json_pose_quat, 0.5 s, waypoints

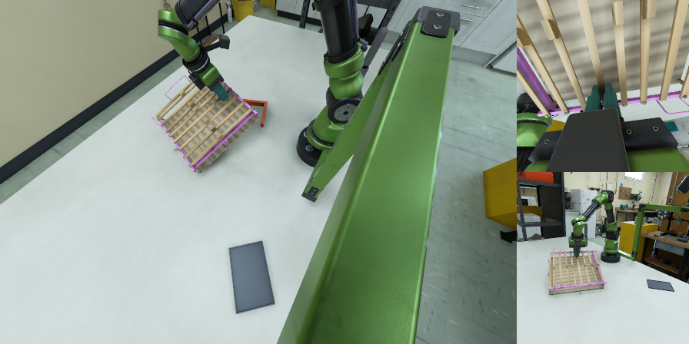R 365 61 140, -15 -34 -93, 92 -39 -1, 10. Camera 12 444 528, 23 -41 -88, -87 -49 0
{"arm": {"position": [0.365, 0.061, 0.140], "rotation": [0.101, 0.819, 0.542, -0.160], "gripper": 0.010}}

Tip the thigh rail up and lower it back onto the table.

{"arm": {"position": [0.353, 0.034, 0.104], "rotation": [0.055, 0.829, 0.549, -0.090], "gripper": 0.000}}
